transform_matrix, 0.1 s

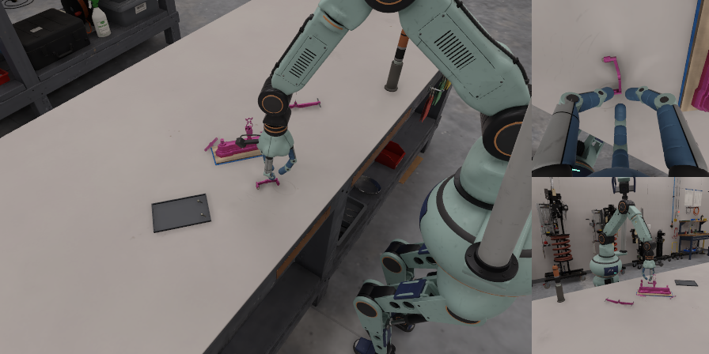R 435 157 44, 0 0 -100, 24 -97 0, 20, tips 0 -19 146, 15 8 145, -15 9 144. Base. Camera -13 787 836, 42 -55 -73, -80 -60 -1
matrix: 0.972 0.237 -0.002 0.435 0.237 -0.972 0.001 0.157 -0.002 -0.002 -1.000 0.044; gripper: 0.020; thumb: 0.000 -0.019 0.146; index: 0.015 0.008 0.145; middle: -0.015 0.009 0.144
base: 0.000 0.000 0.000

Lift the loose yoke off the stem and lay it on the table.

matrix: 0.989 0.151 -0.002 0.434 0.151 -0.989 0.002 0.156 -0.002 -0.002 -1.000 0.043; gripper: 0.027; thumb: 0.000 -0.022 0.146; index: 0.019 0.011 0.147; middle: -0.019 0.011 0.146
